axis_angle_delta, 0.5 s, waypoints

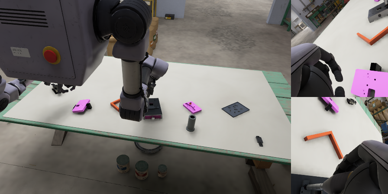R 471 -193 148, 26 -17 -95, 26 96 -10, 24, tips 15 22 124, 22 63 125, 5 60 125, -11 55 122, -36 83 110. L 420 270 122, 13 -12 -98, -75 64 -17, 1, tips 15 -35 108, 22 -58 109, 5 -43 74, -11 -40 66, -27 -37 60. Base. Camera -518 -374 827, 80 16 -58, 20 -98 1

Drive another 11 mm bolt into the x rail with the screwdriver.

right position: -0.2 0.0 0.1; gripper: 0.9; thumb: 0.6 3.9 -1.5; index: -0.2 -2.7 -1.2; middle: 0.0 -1.0 -0.4; ring: 0.0 0.0 0.0; little: 0.0 0.0 0.0
left position: 0.0 0.0 0.0; gripper: 0.1; thumb: 0.0 -0.1 0.0; index: 0.0 0.0 0.0; middle: 0.0 0.0 0.0; ring: 0.0 0.0 0.0; little: 0.0 0.0 0.0
base: 0.0 0.0 0.0
